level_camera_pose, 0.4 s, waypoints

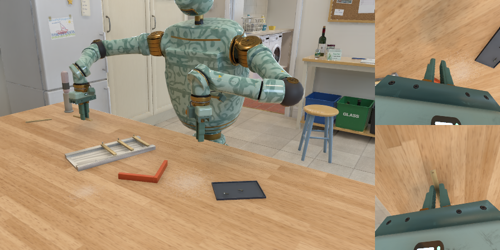R -457 459 1394, 0 100 0, -54 0 -84, 11. L 47 424 1068, 0 100 0, 24 0 -97, 13. Base. Camera 1286, 0 33 94, 100 -1 0
R386615599500600500446500416011 L512606517500600500524500403013 B500500500

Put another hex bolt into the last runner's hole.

R386615599500600500446500416000 L520612481501600500511500401013
